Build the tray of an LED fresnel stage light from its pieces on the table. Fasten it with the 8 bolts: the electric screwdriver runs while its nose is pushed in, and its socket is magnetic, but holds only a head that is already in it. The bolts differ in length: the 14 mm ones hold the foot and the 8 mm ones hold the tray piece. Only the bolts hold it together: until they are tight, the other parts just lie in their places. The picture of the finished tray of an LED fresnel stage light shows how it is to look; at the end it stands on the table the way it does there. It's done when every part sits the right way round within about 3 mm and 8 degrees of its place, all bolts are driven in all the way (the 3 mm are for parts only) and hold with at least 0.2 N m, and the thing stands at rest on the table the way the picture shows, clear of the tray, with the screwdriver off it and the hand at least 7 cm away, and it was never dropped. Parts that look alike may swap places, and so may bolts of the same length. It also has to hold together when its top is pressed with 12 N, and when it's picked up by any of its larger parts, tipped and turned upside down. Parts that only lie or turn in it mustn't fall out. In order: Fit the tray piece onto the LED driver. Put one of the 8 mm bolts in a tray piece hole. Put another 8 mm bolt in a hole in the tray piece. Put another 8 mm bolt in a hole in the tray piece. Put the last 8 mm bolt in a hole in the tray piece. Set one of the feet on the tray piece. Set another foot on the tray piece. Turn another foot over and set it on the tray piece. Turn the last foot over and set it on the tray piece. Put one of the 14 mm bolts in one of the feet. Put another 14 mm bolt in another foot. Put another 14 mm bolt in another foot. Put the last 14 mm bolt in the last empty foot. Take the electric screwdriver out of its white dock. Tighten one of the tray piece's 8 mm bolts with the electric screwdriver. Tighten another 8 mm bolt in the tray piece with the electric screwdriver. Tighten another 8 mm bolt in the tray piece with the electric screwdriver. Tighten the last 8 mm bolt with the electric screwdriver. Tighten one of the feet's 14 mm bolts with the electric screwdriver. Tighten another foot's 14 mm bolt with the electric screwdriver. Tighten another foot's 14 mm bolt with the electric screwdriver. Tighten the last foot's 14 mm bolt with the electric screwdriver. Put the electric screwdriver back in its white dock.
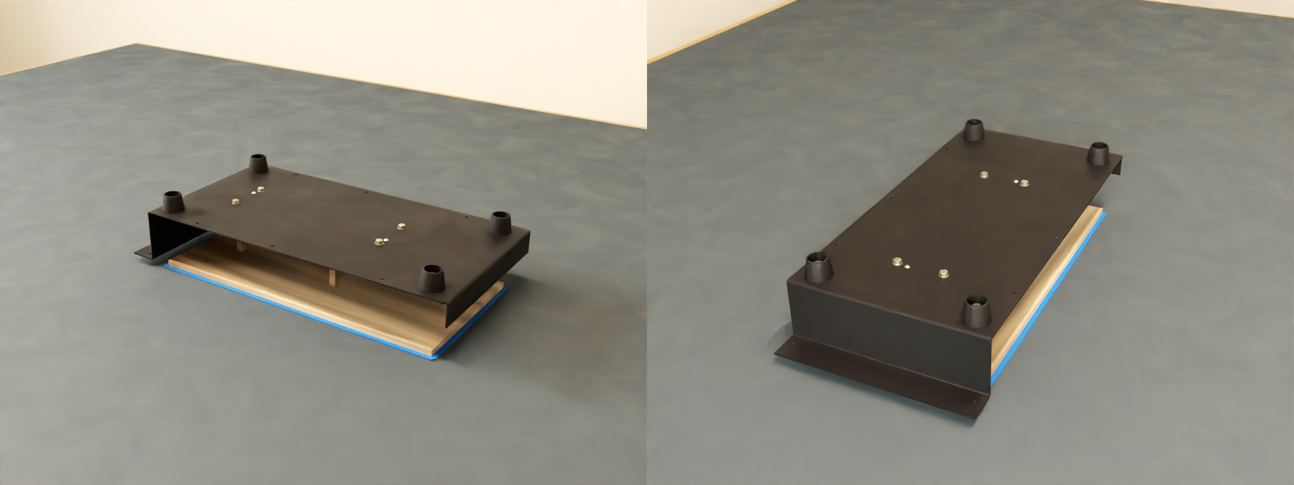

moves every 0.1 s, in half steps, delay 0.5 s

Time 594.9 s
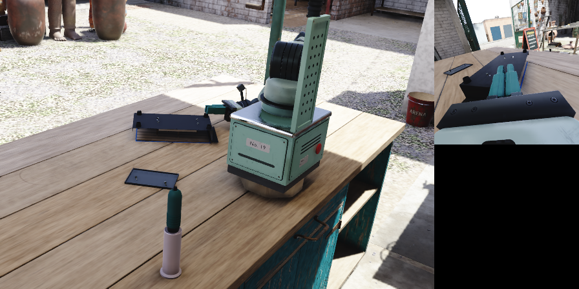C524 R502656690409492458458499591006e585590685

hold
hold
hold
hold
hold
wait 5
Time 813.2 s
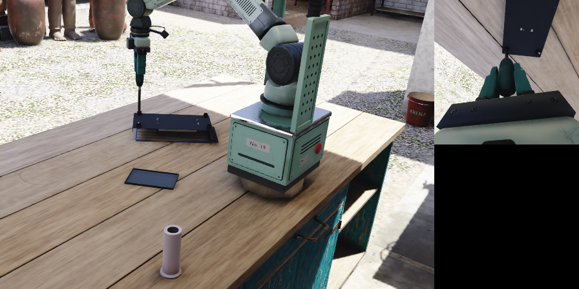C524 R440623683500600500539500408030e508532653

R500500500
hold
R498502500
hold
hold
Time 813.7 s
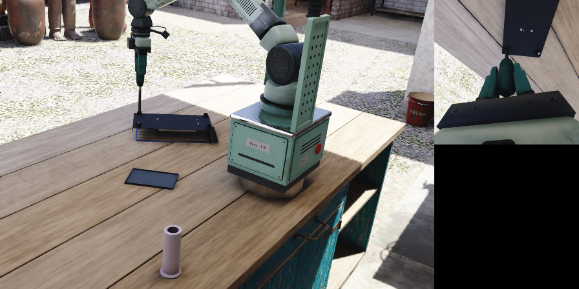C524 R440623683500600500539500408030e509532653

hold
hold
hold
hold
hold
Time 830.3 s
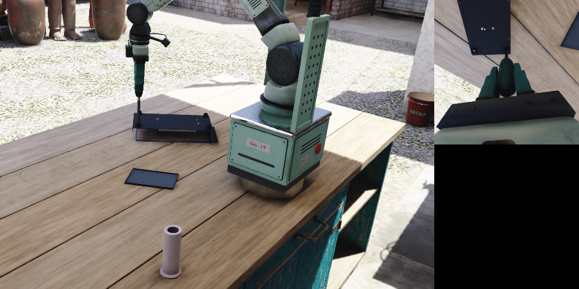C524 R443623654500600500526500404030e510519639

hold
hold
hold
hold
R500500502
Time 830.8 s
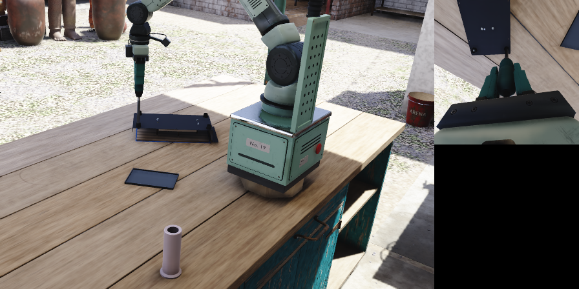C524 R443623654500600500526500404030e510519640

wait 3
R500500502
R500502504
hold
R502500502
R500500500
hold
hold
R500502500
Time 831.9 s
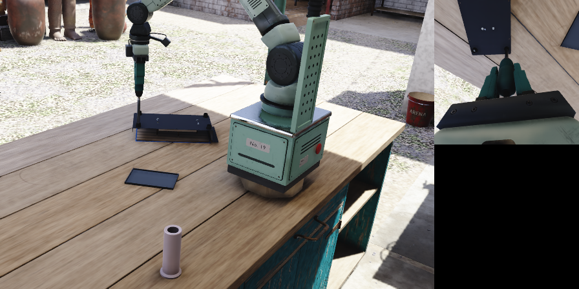C524 R443623654500600499526499404030e510519640

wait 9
R500504500
R500506500
R502508500
R502510500
hold
hold
hold
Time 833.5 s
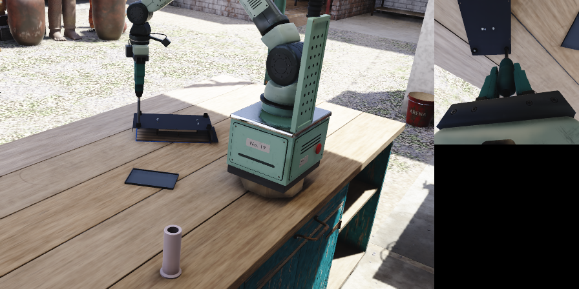C524 R443623654500600500526500404030e510519640

R500508500
hold
hold
hold
hold
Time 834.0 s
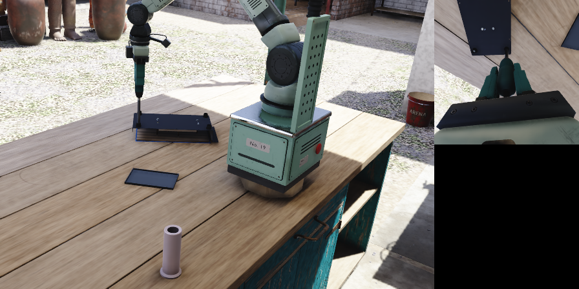C524 R443624654500600500526500404030e510520640

R502508500
hold
R502508500
hold
hold
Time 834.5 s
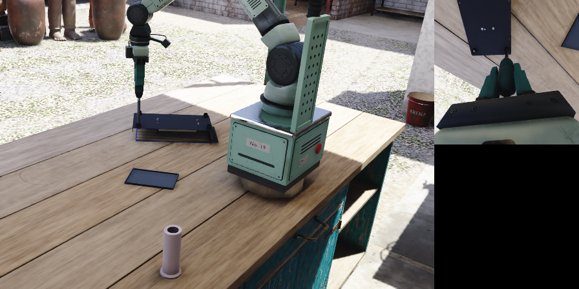C524 R443624654500600500526500404030e509520640

R502508500
hold
R500508500
R500510500
hold
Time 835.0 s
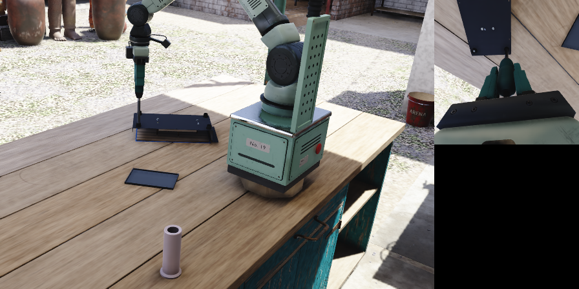C524 R443624654500600500526500404030e510520640

hold
hold
hold
hold
hold
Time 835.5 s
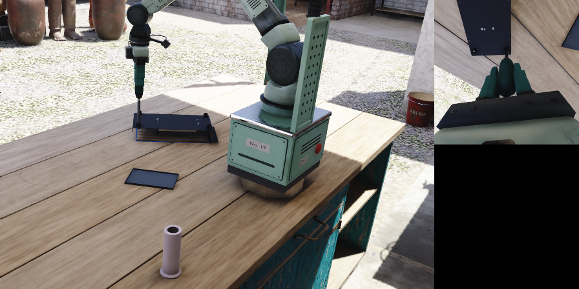C524 R443624654500600500526500404030e509520640

hold
hold
R500510500
hold
hold
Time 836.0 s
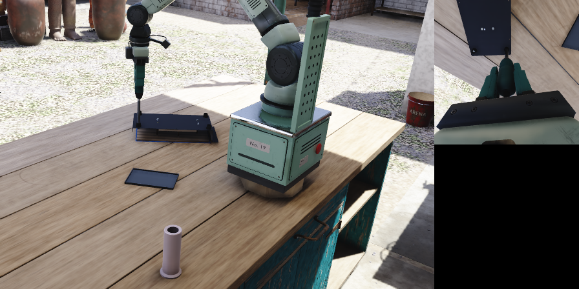C524 R443624654500600500526500404030e509520640

hold
R502510500
R502510498
hold
hold
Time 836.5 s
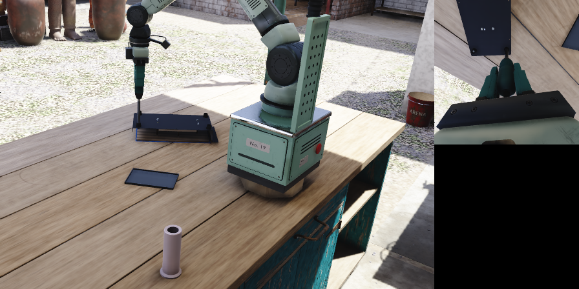C524 R443625654501600500526500404030e509520640

hold
hold
hold
hold
hold
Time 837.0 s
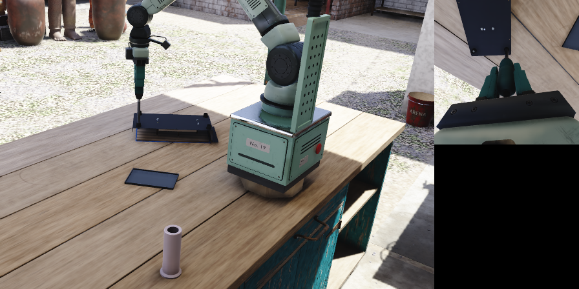C524 R443625654500600500526500404030e509520640

hold
hold
R500508500500502500500
R500508500
hold
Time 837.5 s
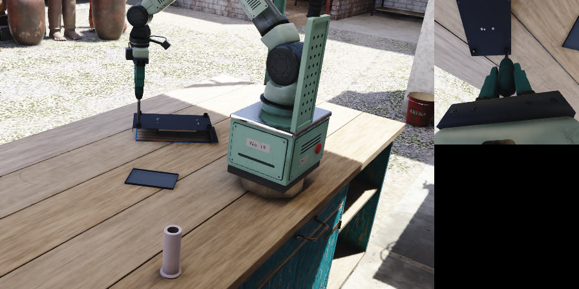C524 R443625654500600500526500404030e509520640

hold
hold
hold
hold
hold
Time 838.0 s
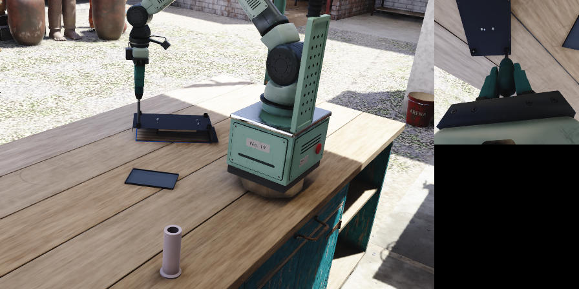C524 R443625654501600500526500403030e509520640

hold
hold
hold
hold
hold
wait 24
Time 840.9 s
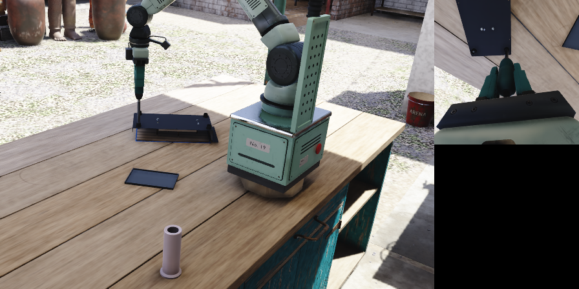C524 R443625654501600500526500403030e509520640

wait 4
R502506500
R502502500
R502494500
R500486500
R499476494
R498462484500502500500
R495462466500504500500
R491466447500506500500
R489468429500506500500
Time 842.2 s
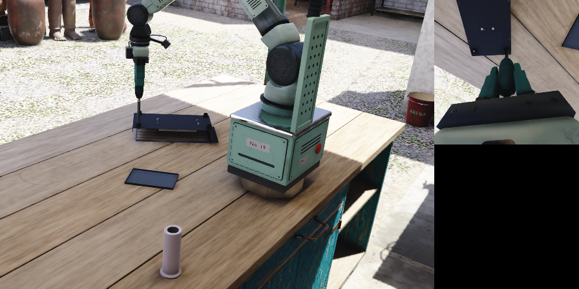C524 R443624654500600500526500403030e509520640

R488472415500508500500
R487472403500510500500
R492476398500510500500
R496478398500510500500
R498478396498512500500
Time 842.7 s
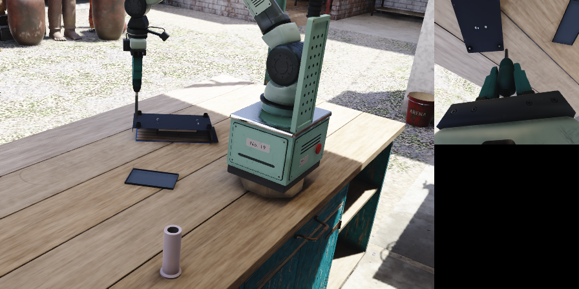C524 R442616645500600500522500403030e511515635

R500480396498512500500
R500480394500510500500
R502484395500510498500
R506482393500512500500
R510482395500512500500
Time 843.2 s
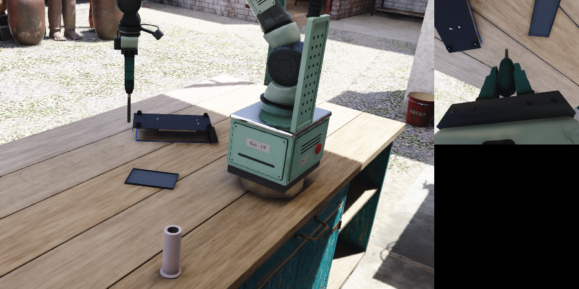C524 R440610621500600500514500401030e510510622

R514484396500510500500
R514486396498510500500
R518486396498512500500
R520488398500512500500
R522488397500510500500e496502462
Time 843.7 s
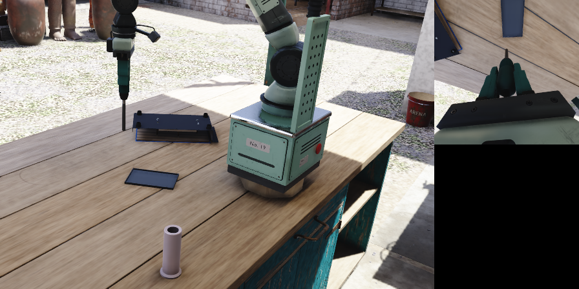C524 R441604589500600500502500400030e510507608

R524488397500510500500
R526488399500512500500
R530488397498512500500
R533488402498510500500
R535490402500510500500
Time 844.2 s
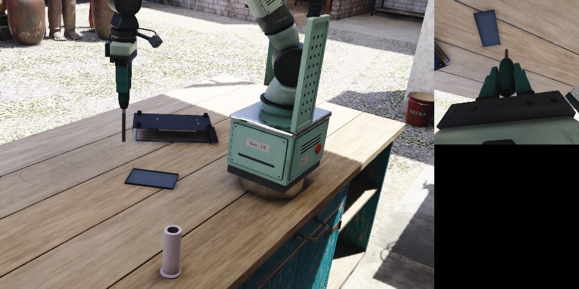C524 R446601561500600500492500400030e511505596

R535492404500512500500
R537494406500512500500
R543492401500510500500
R547492401500510500500
R549494405498512500500
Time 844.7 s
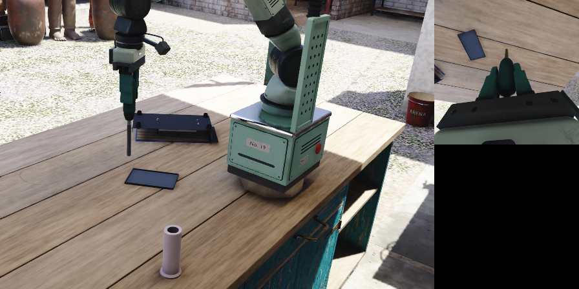C524 R454598536500600500482500402030e511506584

R550496411498512500500
R554500410500510500500
R556502412500510500500
R558504414498510500500
R553510425498510500500
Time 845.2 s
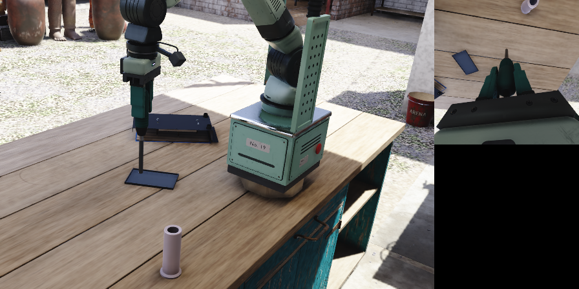C524 R466596507500600500471500404030e511510570

R546520433500508500500
R529530451500506500500
R519544470
R511556485
R506564495
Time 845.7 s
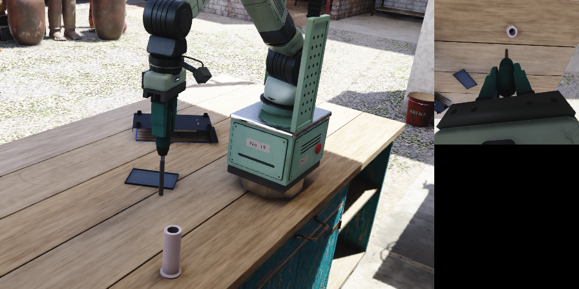C524 R481597484500600499461500408030e515514556

R502566500e483524488
R500566500
R498564498
R500562500
R500556500
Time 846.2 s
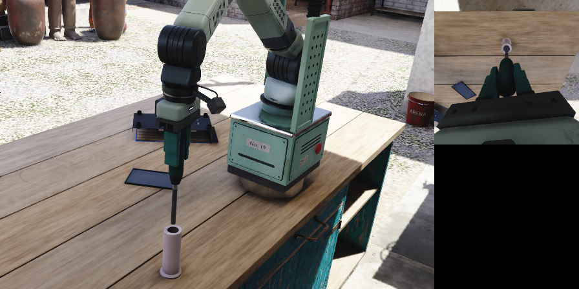C524 R487607474500600500458500409030e516521546

R500550500
R500540498
R502532500
R502522500
R502512500
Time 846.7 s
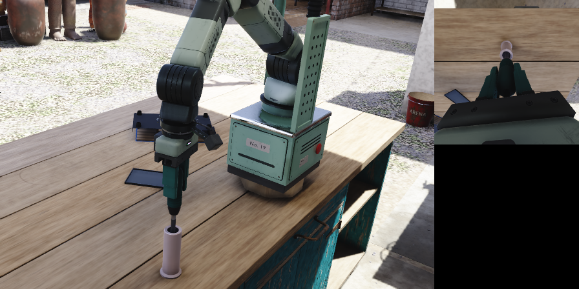C524 R488627474500600500458500409030e512528542

R500504500500502500500
hold
hold
hold
hold
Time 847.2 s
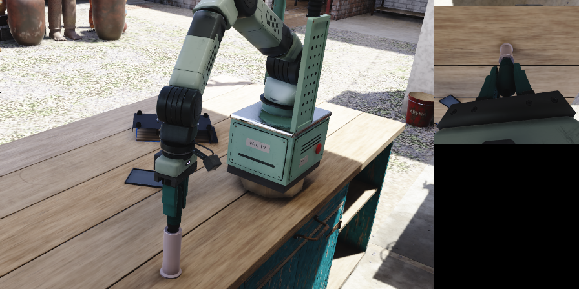C524 R488637474500600500458500409030e510533539

hold
hold
R500500500
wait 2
R500504500
R500508500500500500540
R502506500
R502502500
hold
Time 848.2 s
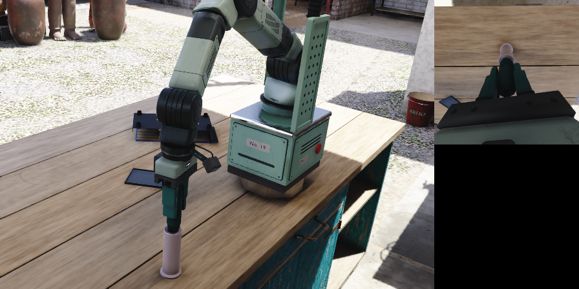C524 R488637474500600500457500410030e510533538

hold
hold
R500498500
R500492500
R500482500
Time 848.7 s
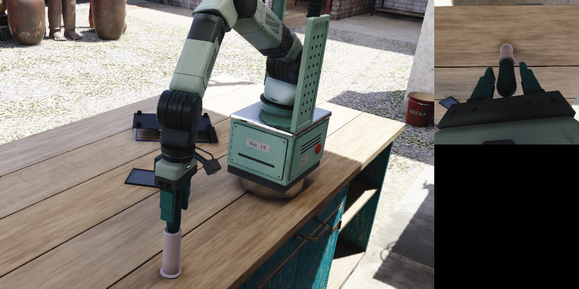C524 R488638474500600500457500409057e510534538

R500470500
R498460500
R498448500
R500440500
R502434500
